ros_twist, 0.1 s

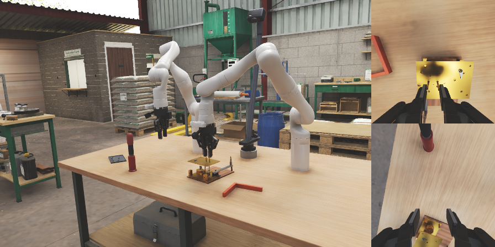R 480 -251 974, 0 0 -100, -95 -31 0, 52. L 439 10 900, 0 0 -100, -11 -99 1, 24. Camera 1568 829 1297, -75 -63 -18, -64 77 -5

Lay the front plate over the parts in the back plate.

right_twist: {linear: {x: 0.000, y: 0.000, z: 0.000}, angular: {x: 0.00, y: 0.00, z: 0.00}}
right_gripper: {position: 0.052}
left_twist: {linear: {x: -0.019, y: -0.003, z: -0.031}, angular: {x: 0.00, y: 0.00, z: 0.00}}
left_gripper: {position: 0.000}
